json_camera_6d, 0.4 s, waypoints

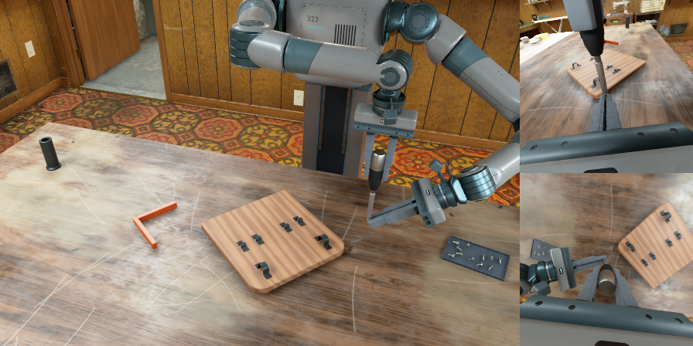R 276 0 1098, 1 82 58, -94 -18 27, 32. L 290 124 1185, -85 39 36, 8 -57 81, 3. Base. Camera 857, -1 -82 -57
{"right": {"position": [0.276, 0.000, 1.098], "rotation": [-0.328, 0.548, -0.769, -0.945, -0.184, 0.272], "gripper": 0.032}, "left": {"position": [0.290, 0.124, 1.185], "rotation": [-0.519, -0.723, -0.456, 0.083, -0.574, 0.815], "gripper": 0.003}, "base": [0.000, 0.000, 0.000]}

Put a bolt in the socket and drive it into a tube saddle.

{"right": {"position": [0.275, 0.000, 1.099], "rotation": [-0.124, 0.576, -0.808, -0.992, -0.064, 0.106], "gripper": 0.022}, "left": {"position": [0.290, 0.123, 1.185], "rotation": [-0.516, -0.724, -0.457, 0.083, -0.574, 0.815], "gripper": 0.000}, "base": [0.000, 0.000, 0.000]}
